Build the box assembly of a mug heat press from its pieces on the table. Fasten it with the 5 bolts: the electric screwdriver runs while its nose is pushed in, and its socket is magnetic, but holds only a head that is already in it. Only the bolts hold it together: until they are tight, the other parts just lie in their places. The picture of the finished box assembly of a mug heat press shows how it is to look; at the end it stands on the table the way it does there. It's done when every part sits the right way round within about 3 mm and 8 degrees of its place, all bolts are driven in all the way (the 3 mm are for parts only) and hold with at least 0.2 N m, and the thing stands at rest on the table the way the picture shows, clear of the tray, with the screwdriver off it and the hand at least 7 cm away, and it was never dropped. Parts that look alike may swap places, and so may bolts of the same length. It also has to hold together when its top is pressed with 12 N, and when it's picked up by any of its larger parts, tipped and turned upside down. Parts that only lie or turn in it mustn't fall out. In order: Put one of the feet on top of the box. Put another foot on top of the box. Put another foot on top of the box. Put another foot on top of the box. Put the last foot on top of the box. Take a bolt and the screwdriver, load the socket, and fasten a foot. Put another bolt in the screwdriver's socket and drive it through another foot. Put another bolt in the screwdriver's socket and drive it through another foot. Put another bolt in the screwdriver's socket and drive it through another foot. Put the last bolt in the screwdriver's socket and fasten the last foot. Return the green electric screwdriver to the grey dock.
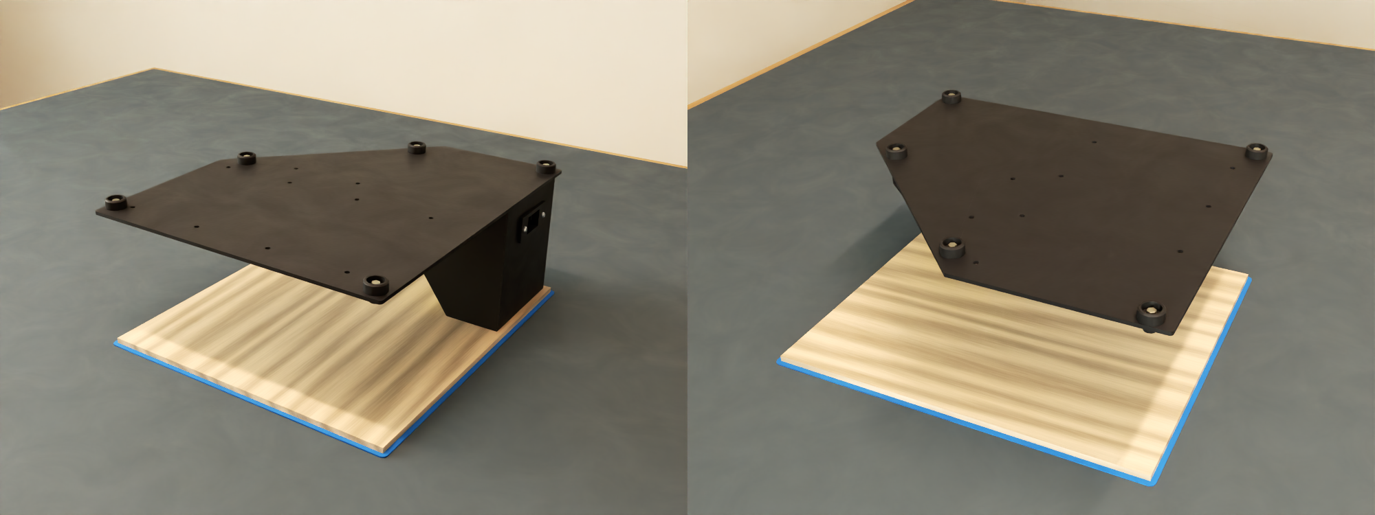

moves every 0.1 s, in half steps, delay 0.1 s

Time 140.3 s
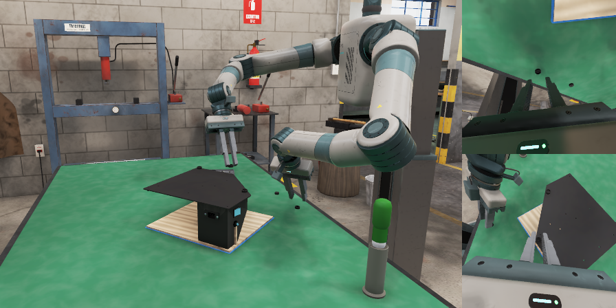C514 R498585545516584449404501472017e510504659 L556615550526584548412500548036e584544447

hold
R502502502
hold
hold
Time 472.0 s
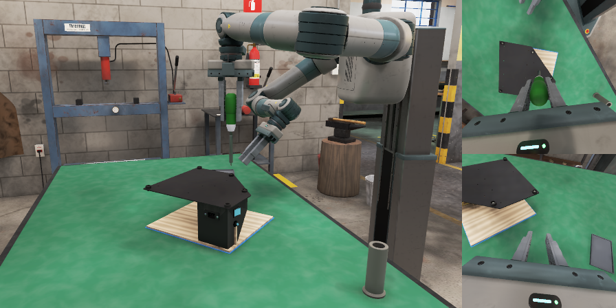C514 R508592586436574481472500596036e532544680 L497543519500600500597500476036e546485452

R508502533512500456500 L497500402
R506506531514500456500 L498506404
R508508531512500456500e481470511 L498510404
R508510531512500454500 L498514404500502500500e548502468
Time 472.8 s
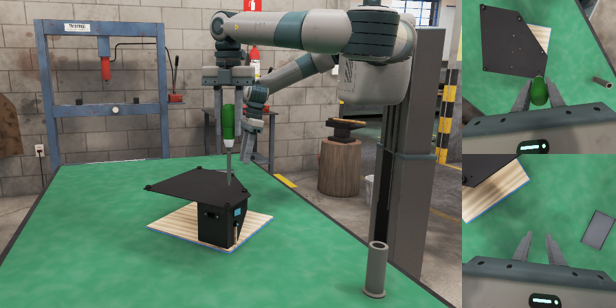C514 R510596597484599495472500596036e526532685 L496548484500600501597500475036e566487437

R506514529507500475500 L501530460
R505512524506500481500 L502526482
L504514498
hold
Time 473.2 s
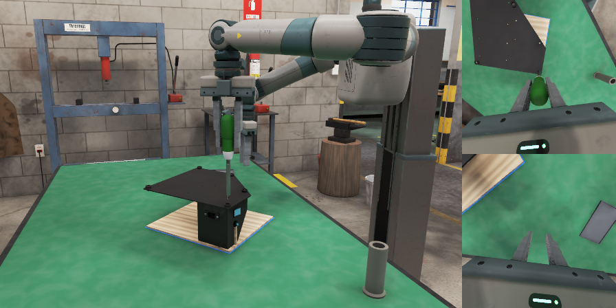C514 R511598601499600500472500596036e525531686 L496554477500600501597500475036e570489435

hold
L502496502
L502496502
hold
hold
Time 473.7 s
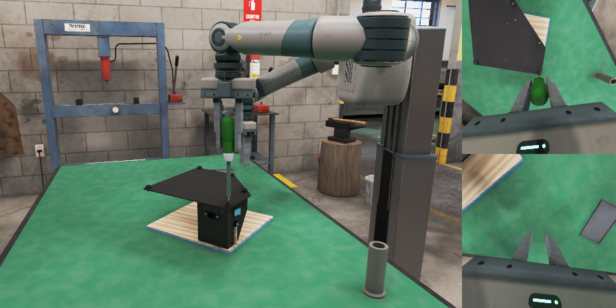C514 R511599602500600500472500596036e525531686 L496554477500600501597500476036e570490435

hold
hold
hold
hold
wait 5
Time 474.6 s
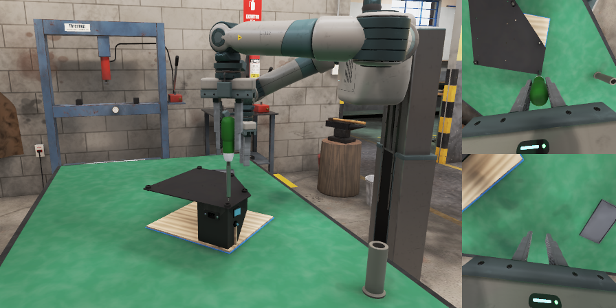C514 R511599602500600500472500596036e525531686 L496554477500600501597500475036e570490435

hold
hold
hold
hold
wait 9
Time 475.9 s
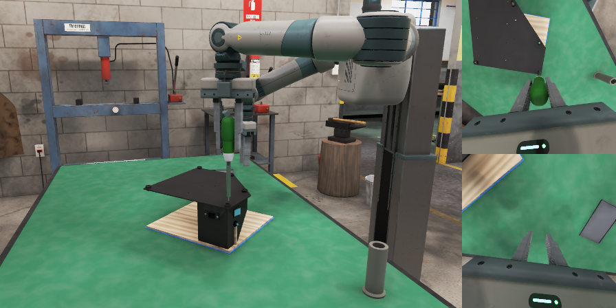C514 R511599602500600500472500596036e525531686 L496554477500600501597500475036e570490435

hold
hold
hold
hold
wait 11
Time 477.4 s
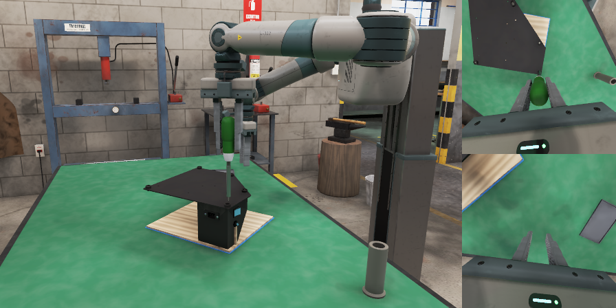C514 R511599602500600500472500596036e525531686 L496554477500600501597500476036e570490435

L502496498
L499498492
L498502488
L499506490
L499508496
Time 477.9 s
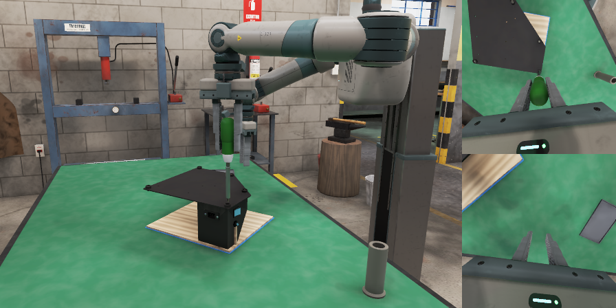C514 R511599602500600500472500596036e525531686 L495555475500600501597500475036e571490435

L500508500
L500506502
L502502502
hold
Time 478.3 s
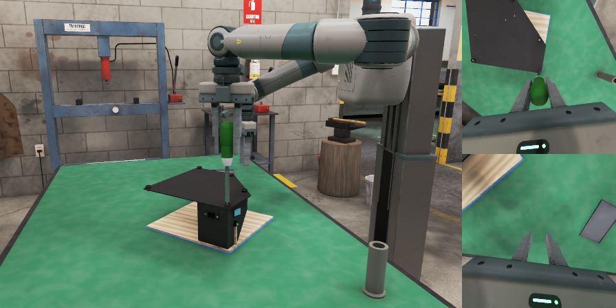C514 R511599602500600500472500596036e525531686 L495557474500600501597500476036e571490435

L504498503
hold
L502500504
L502498502
